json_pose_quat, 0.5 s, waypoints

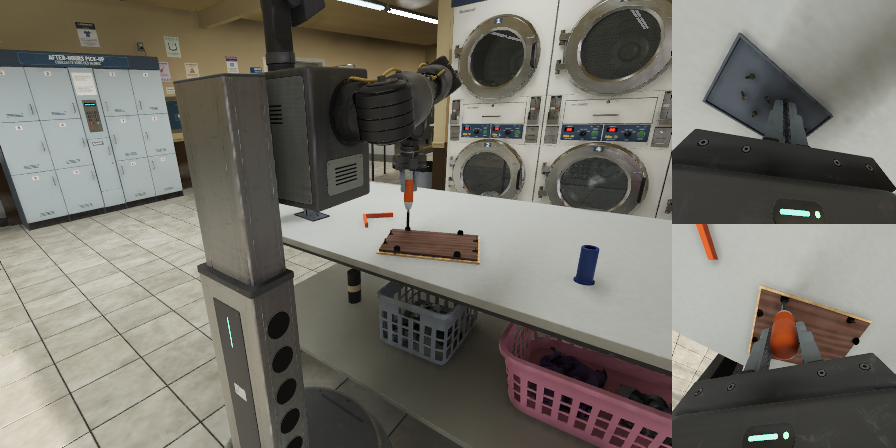R 597 -7 181, 0 1 -100, 77 -64 -1, 34. L 556 492 15, 0 0 -100, -32 95 0, 5. Base. Camera -520 -654 492, 70 63 -32, 66 -75 -5
{"right": {"position": [0.597, -0.007, 0.181], "rotation": [0.005, -0.906, -0.423, 0.000], "gripper": 0.034}, "left": {"position": [0.556, 0.492, 0.015], "rotation": [0.002, 0.164, -0.986, 0.000], "gripper": 0.005}, "base": [0.000, 0.000, 0.000]}

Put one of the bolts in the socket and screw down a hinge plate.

{"right": {"position": [0.597, -0.007, 0.182], "rotation": [0.002, -0.906, -0.423, 0.000], "gripper": 0.024}, "left": {"position": [0.557, 0.492, 0.013], "rotation": [0.003, 0.164, -0.986, 0.000], "gripper": 0.000}}
